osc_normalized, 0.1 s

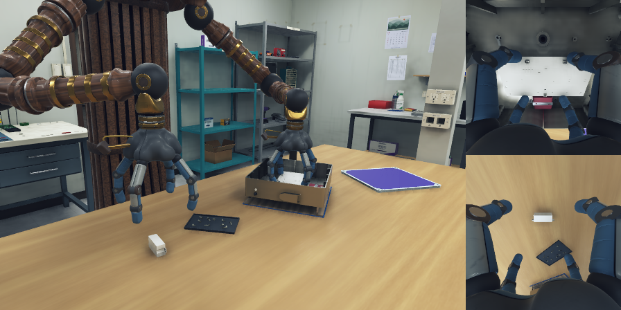R 583 -319 897, 0 0 -100, -54 84 0, 163, tips 0 -91 179, 91 0 179, 0 91 178, -91 0 179. L 600 248 832, 0 1 -100, -93 38 0, 125, tips 0 75 179, 73 5 179, -4 -70 179, -72 -3 179. Base. Camera 1220 -706 1198, -67 70 -25, 72 70 1

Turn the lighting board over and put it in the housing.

[0.000, 0.000, 0.000, 0.000, 0.000, 0.000, -0.66, 0.000, 0.000, 0.000, 0.000, 0.000, 0.000, 0.000, 0.000, 0.000, 0.000, 0.000, 0.000, 0.004, -0.009, -0.009, 0.000, 0.000, 0.000, -0.13, 0.000, 0.000, 0.000, 0.000, 0.000, 0.000, 0.000, 0.000, 0.000, 0.000, 0.000, 0.000, 0.000, 0.000, 0.000]
